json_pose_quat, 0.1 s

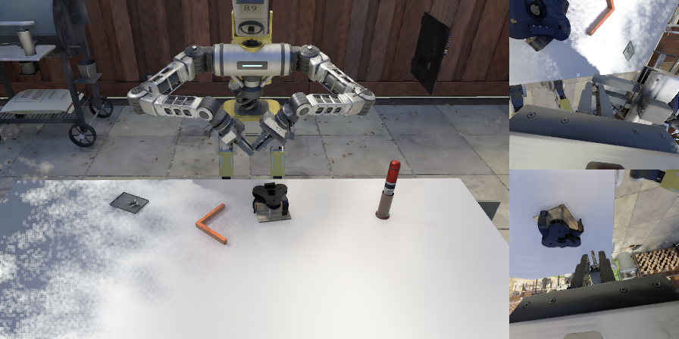R 430 -13 945, 1 64 -76, -100 0 -1, 18. L 431 10 961, -1 -66 -75, -1 -75 66, 9. Base. Camera 1594 -27 1685, -82 2 -58, 2 100 1
{"right": {"position": [0.430, -0.013, 0.945], "rotation": [0.245, -0.665, 0.663, 0.240], "gripper": 0.018}, "left": {"position": [0.431, 0.010, 0.961], "rotation": [0.352, 0.936, -0.007, -0.003], "gripper": 0.009}, "base": [0.000, 0.000, 0.000]}

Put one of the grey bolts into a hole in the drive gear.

{"right": {"position": [0.430, -0.015, 0.948], "rotation": [0.246, -0.665, 0.664, 0.240]}, "left": {"gripper": 0.000}}
